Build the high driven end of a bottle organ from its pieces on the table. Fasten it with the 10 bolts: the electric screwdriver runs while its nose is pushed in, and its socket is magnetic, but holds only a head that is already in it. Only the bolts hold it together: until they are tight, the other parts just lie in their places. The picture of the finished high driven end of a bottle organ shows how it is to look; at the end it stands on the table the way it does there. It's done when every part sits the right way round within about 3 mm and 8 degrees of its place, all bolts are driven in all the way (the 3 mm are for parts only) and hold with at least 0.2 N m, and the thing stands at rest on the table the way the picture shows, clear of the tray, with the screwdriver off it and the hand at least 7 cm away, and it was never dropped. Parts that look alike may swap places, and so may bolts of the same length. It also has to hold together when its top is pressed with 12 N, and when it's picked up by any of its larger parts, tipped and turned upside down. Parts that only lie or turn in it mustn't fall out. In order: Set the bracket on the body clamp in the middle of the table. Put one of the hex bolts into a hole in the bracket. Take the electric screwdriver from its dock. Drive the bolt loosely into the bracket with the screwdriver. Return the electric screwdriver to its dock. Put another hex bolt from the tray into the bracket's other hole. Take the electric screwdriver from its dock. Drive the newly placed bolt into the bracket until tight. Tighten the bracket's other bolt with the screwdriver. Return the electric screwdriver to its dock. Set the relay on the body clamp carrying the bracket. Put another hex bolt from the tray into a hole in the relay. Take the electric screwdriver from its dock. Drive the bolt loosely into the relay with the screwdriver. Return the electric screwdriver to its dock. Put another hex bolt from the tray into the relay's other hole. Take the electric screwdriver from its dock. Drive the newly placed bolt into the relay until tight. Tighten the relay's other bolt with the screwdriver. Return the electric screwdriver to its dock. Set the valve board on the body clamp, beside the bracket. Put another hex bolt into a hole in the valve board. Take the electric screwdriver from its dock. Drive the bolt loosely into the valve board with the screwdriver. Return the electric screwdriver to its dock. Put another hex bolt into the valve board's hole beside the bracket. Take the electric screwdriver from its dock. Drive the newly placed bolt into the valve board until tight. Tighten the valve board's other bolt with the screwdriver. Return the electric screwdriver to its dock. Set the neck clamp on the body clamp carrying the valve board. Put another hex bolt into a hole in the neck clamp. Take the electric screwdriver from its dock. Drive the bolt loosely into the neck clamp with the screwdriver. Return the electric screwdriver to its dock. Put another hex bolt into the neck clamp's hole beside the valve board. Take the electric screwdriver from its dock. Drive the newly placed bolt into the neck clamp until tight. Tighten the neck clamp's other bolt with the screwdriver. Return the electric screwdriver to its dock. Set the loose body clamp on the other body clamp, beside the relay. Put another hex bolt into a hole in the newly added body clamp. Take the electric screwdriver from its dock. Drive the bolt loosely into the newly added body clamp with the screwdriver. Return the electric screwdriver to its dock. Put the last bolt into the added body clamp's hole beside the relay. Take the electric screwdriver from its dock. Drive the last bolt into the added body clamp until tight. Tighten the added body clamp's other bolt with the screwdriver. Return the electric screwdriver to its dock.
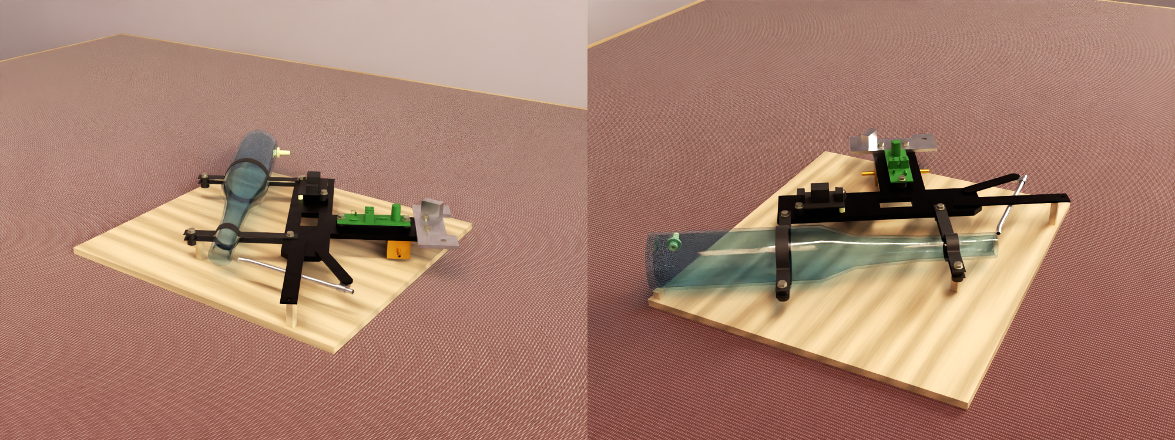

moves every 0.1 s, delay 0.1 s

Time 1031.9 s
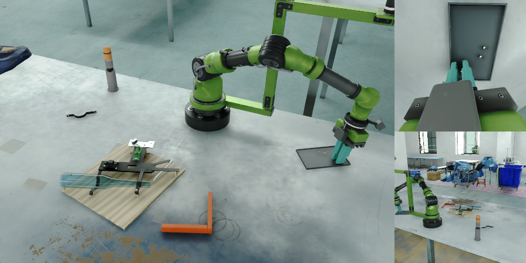C537 R616697473483598494465500594012e556607481

R500502500501500501488
R500501500
R500501500500500500500
hold
hold
hold
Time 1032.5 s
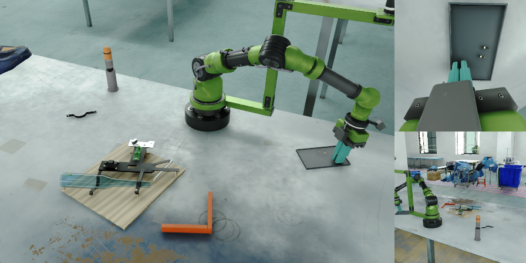C537 R616697473483598494465500594006e556607481

hold
hold
hold
Re509488517
hold
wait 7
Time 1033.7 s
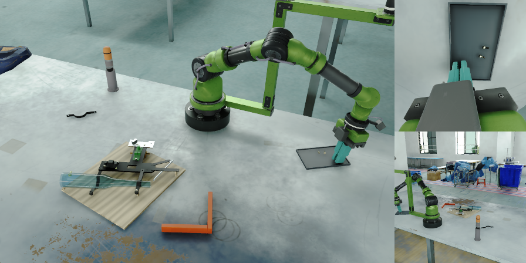C537 R616697473483598494465499594006e558604486

hold
hold
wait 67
R499499500
R499491499500499500500e495498497
R496484496501495500500
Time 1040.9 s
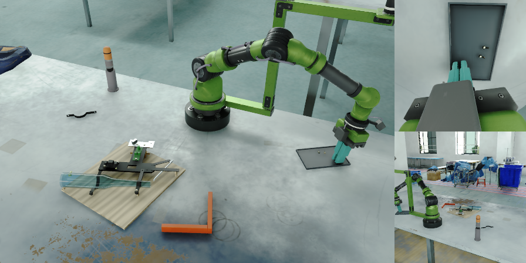C537 R616697473483598494465499594006e558604486

R487483490503486500500
R477486485505476499500
R468488481506468499500
R464490479507463499500
R464492477507461499500
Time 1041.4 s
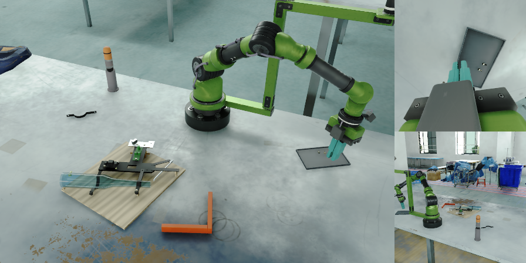C537 R607689467486599495436495577006e547598482

R464494478507461498500e463493489
R463494480506461498500
R462495481505461498500
R461497482505461498500
R461498484505461497500e461498495
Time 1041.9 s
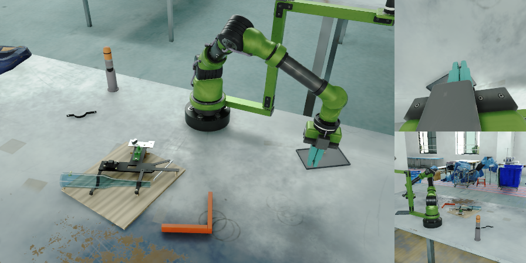C537 R590686456491600499403492522006e527593478

R461498485504461496500
R461498486503460496500
R460497487503460497500
R459497487503461496500e462503503
R460498488502461496500
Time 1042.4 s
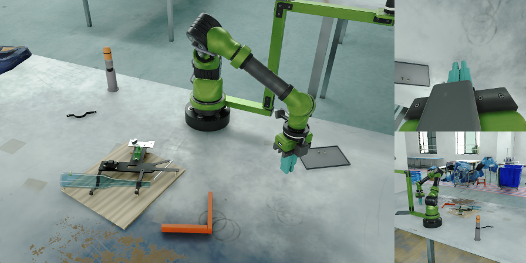C537 R567684447499600503417500445006e506591477

R461499489501461495500
R461499490501460495500e464507507
R459500492501460495500
R459502493500461495500
R460504492499461494500
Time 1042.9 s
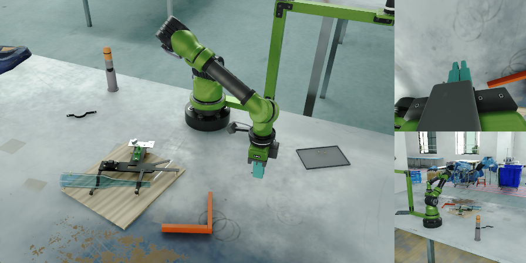C537 R545684441505600507475508404006e486594480

R461503493499461494500e468513509
R461502494499461494500
R463503494498462494500
R467505496498466494500
R474508498498474495500
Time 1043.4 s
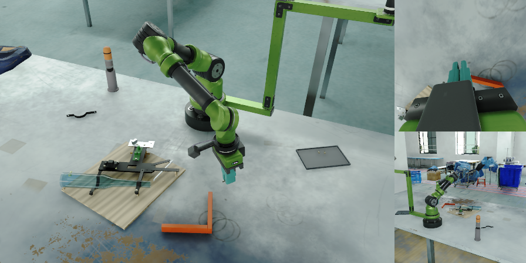C537 R524685437511599511544505411006e470600485

R482510498499482497500
R491511499500490499500
R497510500500496500500
hold
R500502500
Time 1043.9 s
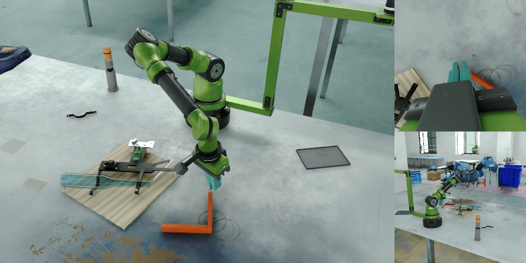C537 R516690436513598513569500427006e465605486

hold
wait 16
R500503499500498499500
R499506498500497500500
hold
R500500500500499500500
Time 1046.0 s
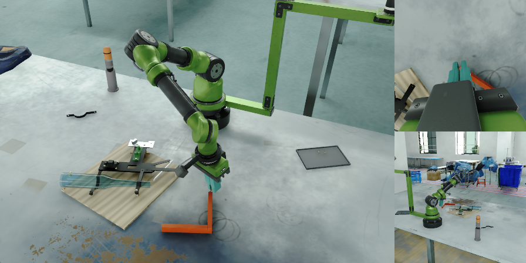C537 R516692436513598513570500429006e465606485

R500499500
R500501500500500500514
R500502500500500500506
hold
R500500500
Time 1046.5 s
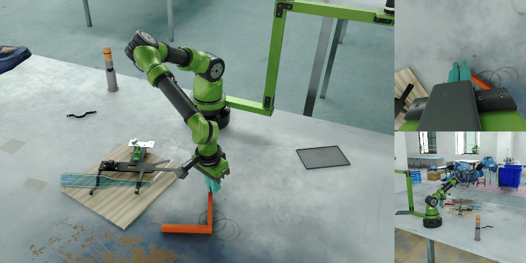C537 R516692435513598513571500429006e465606485

hold
hold
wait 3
Re518479501
hold
hold
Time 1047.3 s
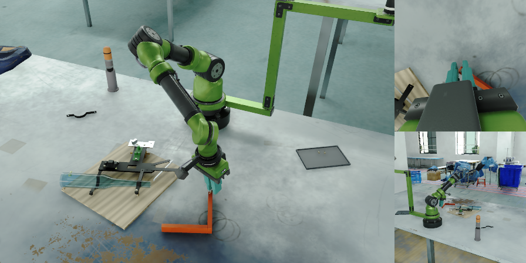C537 R516692435513598513571500430012e468603485

hold
hold
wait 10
R500500500498500502500
R500501500495500505500
R500501500492500508500
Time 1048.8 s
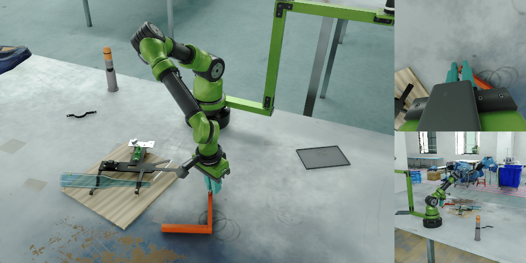C537 R516692435512599512571500430012e470600486

R500501500489500512500
R500501500487501514500
R500501500487501514500
R500502500487500513500
R500502500487500513500
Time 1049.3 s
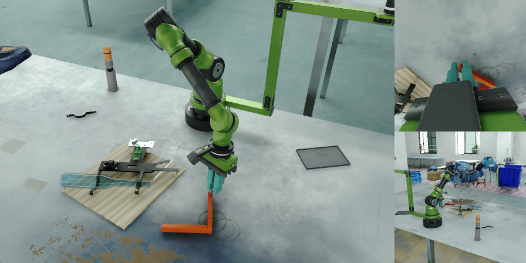C537 R516693435489599489570501429012e479591488

R500501500487500514500
R500501499487500514500
R499501499487501514500
R499502499487501514500
R499502499487500514500
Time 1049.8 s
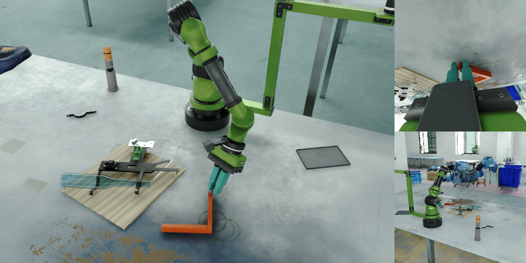C537 R515694435465587466570501429012e495585487

R499502499487500514500
R499501499487500513500
R500501499487500513500
R499501499488501512500
R499501500490501511500
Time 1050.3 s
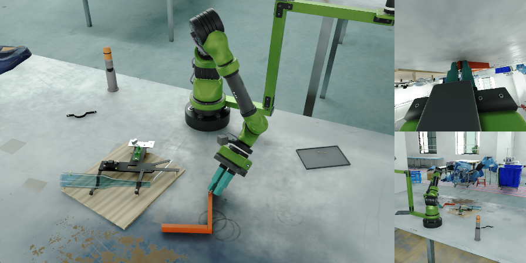C537 R515695434446565447570500429012e509589479

R500501500493500508500
R500501500495500505500
R499500499497500503500
hold
R500500500
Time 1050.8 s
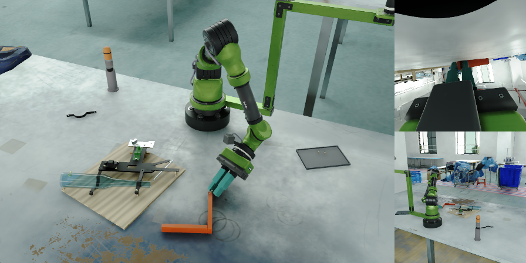C537 R515695434439553441570500428012e518594475

hold
Re528491512
hold
hold
hold
hold
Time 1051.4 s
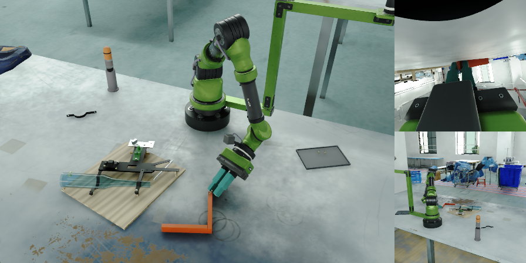C537 R515695434439553441570500428012e525592478

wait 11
R500500500500501500500
hold
R501500500500501500500
hold
hold
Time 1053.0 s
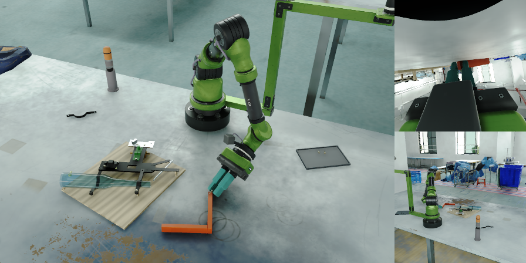C537 R515695434438553442569500427012e525592478

hold
hold
R500500500500500500488
hold
hold
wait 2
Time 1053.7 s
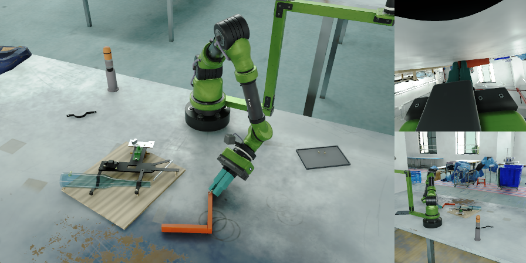C537 R515695434438553442569500427006e525592478

hold
hold
hold
hold
hold
Re510497505
hold
R500500500
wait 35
R500493500
R499484499
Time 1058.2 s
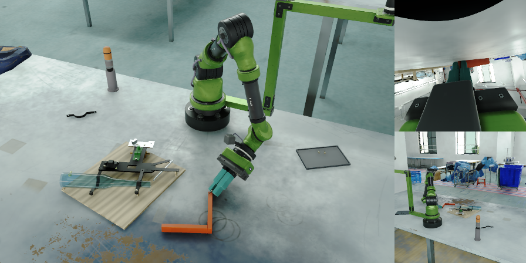C537 R515695434438553442569500427006e528591479

R494480501501502495500
R487481504501504489500
R476483508501507479500
R466486511501511470500
R464489512502512469500
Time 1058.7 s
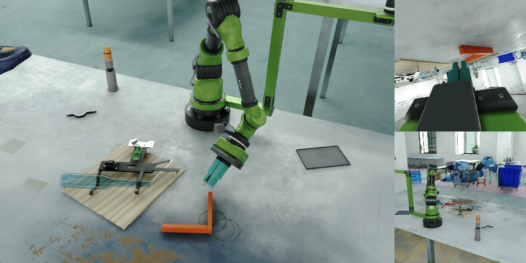C537 R509686436445564446564490423006e517580491

R468491511503512472500
R471493510504511474500
R475494508504510478500e482494524
R478496507504510482500
R479498507504510483500
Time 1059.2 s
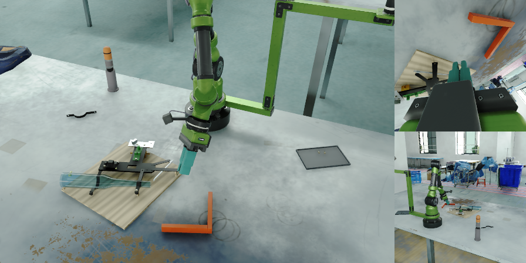C537 R492682441474588460535470411006e504570512

R478499507505510482500
R474499510507512480500
R471500513509514476500
R469500514511516474500
R466499514513517473500
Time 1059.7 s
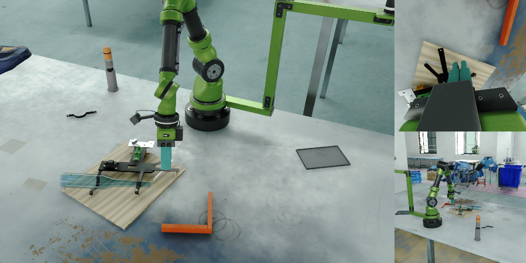C537 R479681446500597474504474403006e487573517

R468501513513515476500
R475506511511512482500
R484510508507508489500
R492511504504504495500
R498509502
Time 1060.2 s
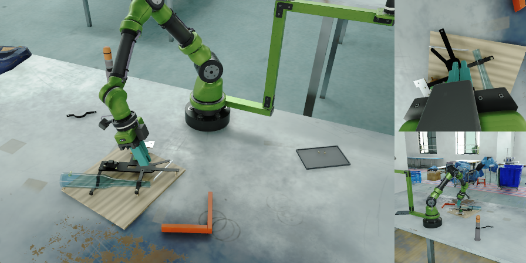C537 R465682451532594490474499403006e466583517

hold
R500501500
hold
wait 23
R500503501
R501507501500501499500
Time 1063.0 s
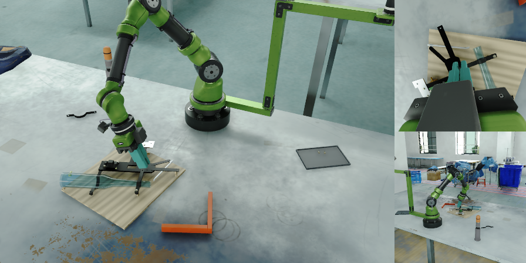C537 R464685452533594491473500404006e465585516

R501506501
hold
hold
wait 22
R500501500
hold
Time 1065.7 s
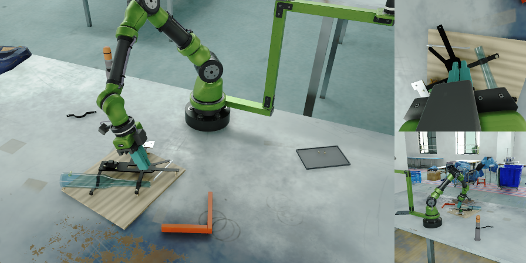C537 R464687452534594491472501404006e464586516

R500502500
hold
R500502500
hold
R500502500
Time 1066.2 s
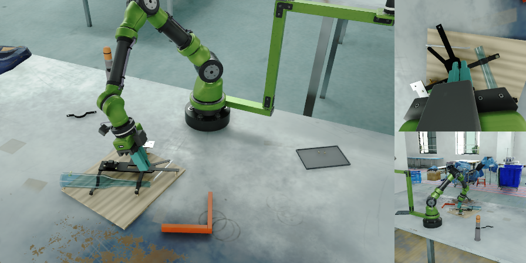C537 R464688452534594491472501404006e463586516

R500502500
R500502500
R500502500
R500502500
R500502500
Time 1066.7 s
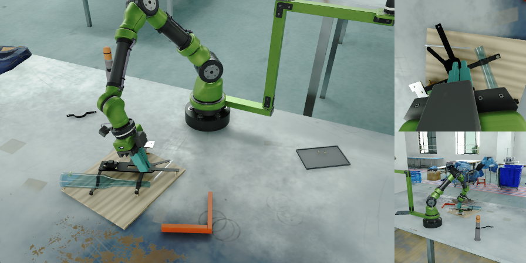C537 R464688452534594491472501404006e463587516

R500502500
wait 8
Re504498495
hold
hold
R500502499
hold
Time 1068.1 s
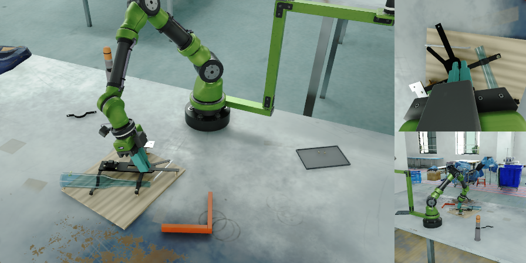C537 R464689452534594491472501404006e464586515

R501503499
hold
R501502500
R501502501
hold
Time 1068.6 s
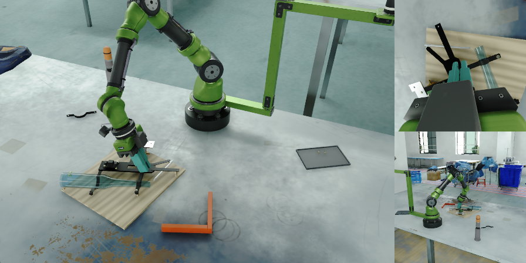C537 R464689452534594491472501404006e464586514

R500502501
hold
R499502501
R499502500
hold
R500502499
